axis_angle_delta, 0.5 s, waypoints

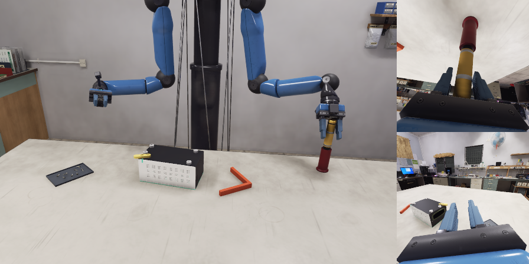R 385 -396 236, 92 40 -1, 39 -90 18, 27. L 425 534 162, 63 -1 -78, 0 100 -1, 47. Base. Camera 1505 137 609, -91 -10 -39, -11 99 1

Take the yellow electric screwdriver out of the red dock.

right position: 0.3 0.3 -0.1; rotation: -0.93 -0.02 0.37 2.7; gripper: 2.2
left position: 0.0 -0.1 0.4; rotation: -0.02 -0.99 -0.10 0.1; gripper: 2.4
base: 0.0 0.0 0.0
